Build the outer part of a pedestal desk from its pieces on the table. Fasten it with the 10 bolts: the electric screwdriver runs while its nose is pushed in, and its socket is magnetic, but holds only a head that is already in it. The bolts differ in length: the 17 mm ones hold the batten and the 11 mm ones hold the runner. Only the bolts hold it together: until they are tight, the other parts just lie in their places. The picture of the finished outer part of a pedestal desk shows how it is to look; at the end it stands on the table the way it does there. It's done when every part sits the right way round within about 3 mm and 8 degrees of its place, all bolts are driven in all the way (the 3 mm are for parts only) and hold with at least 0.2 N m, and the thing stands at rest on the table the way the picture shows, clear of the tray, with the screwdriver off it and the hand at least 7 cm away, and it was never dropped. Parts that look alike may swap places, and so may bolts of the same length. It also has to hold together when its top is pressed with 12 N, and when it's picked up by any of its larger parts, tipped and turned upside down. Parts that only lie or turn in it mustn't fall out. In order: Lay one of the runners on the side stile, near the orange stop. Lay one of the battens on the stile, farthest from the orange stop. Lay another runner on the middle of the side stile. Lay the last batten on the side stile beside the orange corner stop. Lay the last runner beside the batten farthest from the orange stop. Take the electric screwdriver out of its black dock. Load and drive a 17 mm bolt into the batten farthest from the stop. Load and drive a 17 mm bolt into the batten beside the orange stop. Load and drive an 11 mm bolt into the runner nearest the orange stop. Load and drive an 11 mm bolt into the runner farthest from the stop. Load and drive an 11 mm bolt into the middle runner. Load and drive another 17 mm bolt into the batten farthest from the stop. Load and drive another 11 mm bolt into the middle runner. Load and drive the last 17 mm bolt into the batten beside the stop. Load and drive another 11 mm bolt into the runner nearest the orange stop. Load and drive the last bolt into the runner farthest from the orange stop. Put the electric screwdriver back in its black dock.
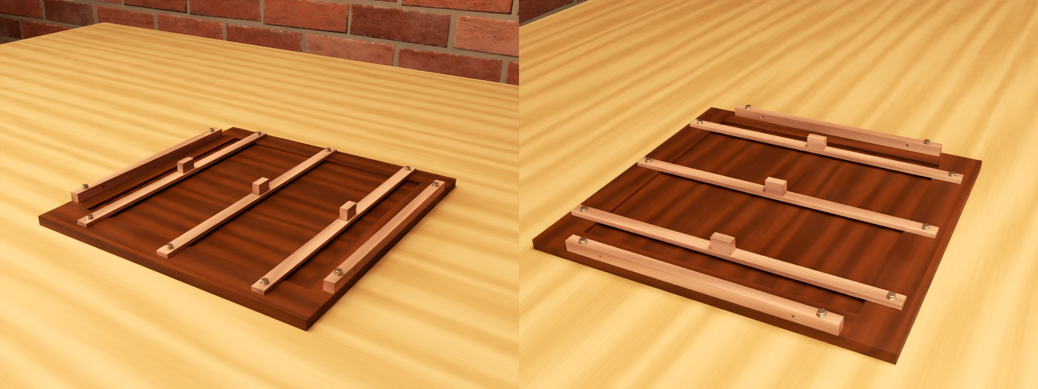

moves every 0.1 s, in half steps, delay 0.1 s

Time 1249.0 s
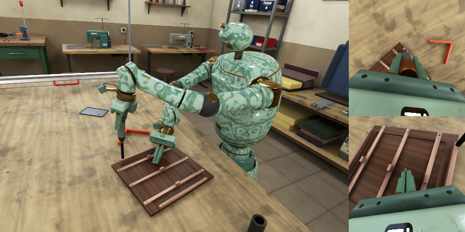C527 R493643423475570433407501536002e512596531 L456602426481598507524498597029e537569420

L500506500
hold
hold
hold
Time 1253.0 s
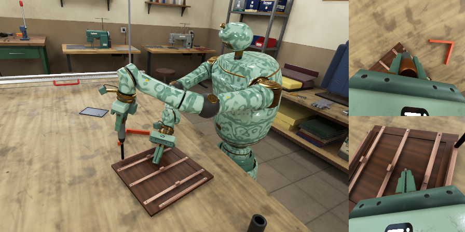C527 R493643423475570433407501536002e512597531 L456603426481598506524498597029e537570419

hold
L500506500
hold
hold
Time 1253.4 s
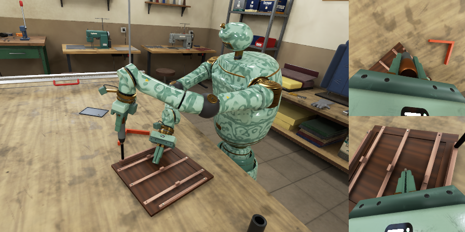C527 R493643423475570433407501536002e512597531 L456604426481598506524498597029e537570419

L500506500
hold
hold
L500506500
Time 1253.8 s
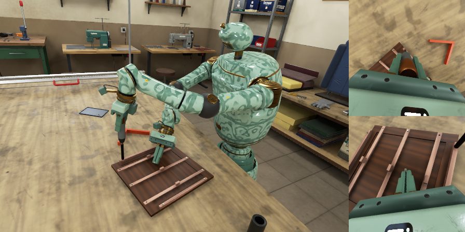C527 R493643423475570433407501536002e512597531 L456604426481598506524498597029e537571419

hold
hold
L500506500
hold
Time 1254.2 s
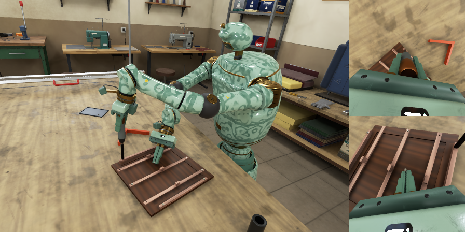C527 R493643423475570433407501536002e512597531 L456604426481598506523498597029e537571419

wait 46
L499500498
L499494498
L502484499
L503474501
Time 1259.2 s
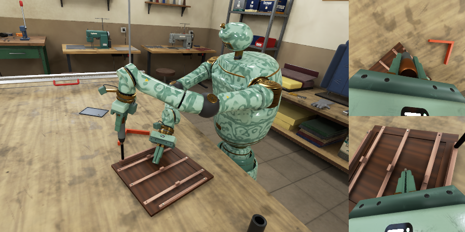C527 R493643423475570433407501536002e512597531 L456603426481598507524498597029e537570420

L501464502
L501466506501500502500
R500494500 L498458520506502504500
R501482502 L498442536513506510500
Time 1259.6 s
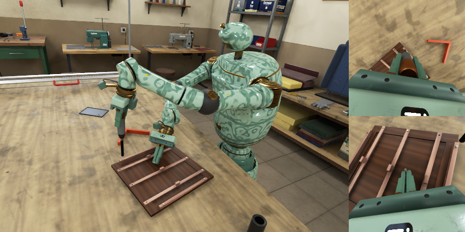C527 R493643423475570433407501536002e512596531 L456598426480598507524498597029e536567420

R492464512497500503500 L499430553518508512500
R480454524494500507500 L500426565521508513500
R458452540489502511500 L497432569518508512500
R443458550487504516500 L495442561515508509500
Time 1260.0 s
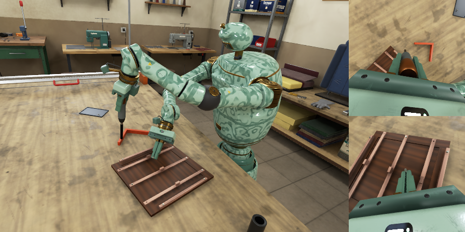C527 R491637425473568432407499536002e508594535 L455584437473594520529488595029e536563421

R437468557486504517500 L495460550514506507500
R434476560484504518500 L496480541511504506500
R434480560484502518500 L496498528
R432480559486502519500 L499508513
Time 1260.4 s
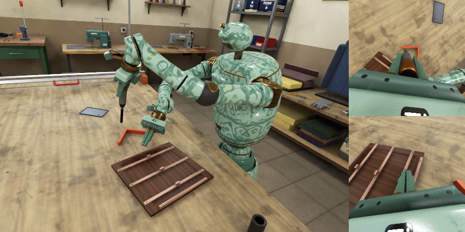C527 R477629437463557426408492539002e502595550 L454575448469590530534481592029e535560423

R434478560486504519500
R440478558486504517500 L503500501
R444482552487504516500
R452486544490504513500
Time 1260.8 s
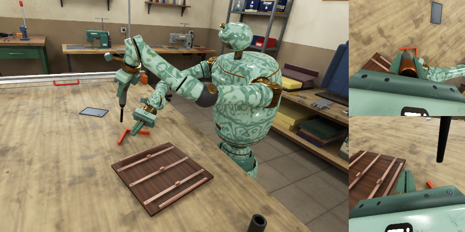C527 R463625450455543422411484543002e500597565 L454577450469590531534480592029e535562424

R461488536491504510500
R470490528493504509500
R482492519496502506500
R489494511497500503500
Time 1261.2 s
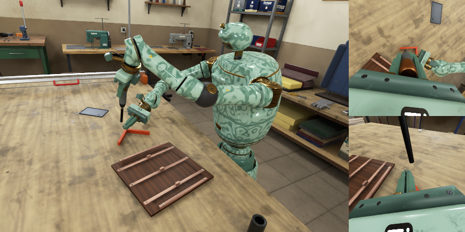C527 R453623458449534421414479546002e501599572 L454577450469590531534480592029e535562424

hold
R499498503
hold
hold
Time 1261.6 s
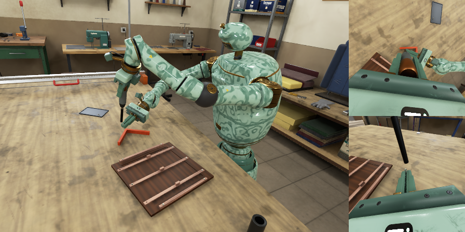C527 R452622460449532420414478546002e501599573 L454577450469590531534480592029e535562424

hold
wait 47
L504502500
L508508503
L509508505
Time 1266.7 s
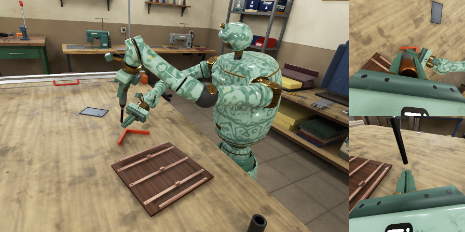C527 R452622460449532420414478546002e501599573 L454578450469590531534481592029e535562423

R502498499 L509504505
L506504504
L504504500
L498502501
